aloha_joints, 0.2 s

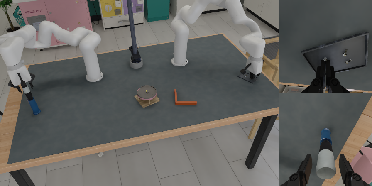R joints 55 -77 -70 112 -70 103 -28, 328 -721 205, 0 0 -100, 34 -94 -1, 56. L joints 89 -36 -135 116 -50 42 -92, 402 734 29, -3 13 -99, -98 -20 0, 2. Camera 1552 -257 1082, -74 13 -66, 22 97 -6
[1.560, -0.634, -2.355, 2.027, -0.865, 0.737, -1.605, 0.02, 0.966, -1.348, -1.224, 1.947, -1.225, 1.805, -0.493, 0.63]

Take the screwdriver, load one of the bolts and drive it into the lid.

[1.562, -0.635, -2.357, 2.027, -0.867, 0.736, -1.604, 0.00, 0.953, -1.366, -1.251, 1.978, -1.249, 1.776, -0.491, 0.63]
